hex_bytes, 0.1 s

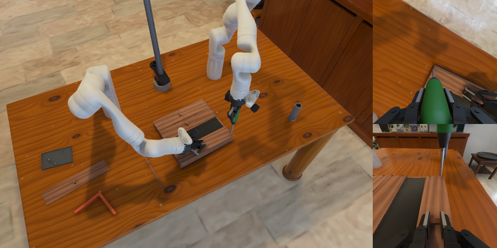R 74 1124 682, 70 57 43, 52 0 -86, 19. L 225 979 750, 2 100 0, -54 1 -84, 38. Camera 1966, 0 82 58, 100 -1 0

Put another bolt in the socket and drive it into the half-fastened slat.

800800800800800800C7880280380B800800800FFF
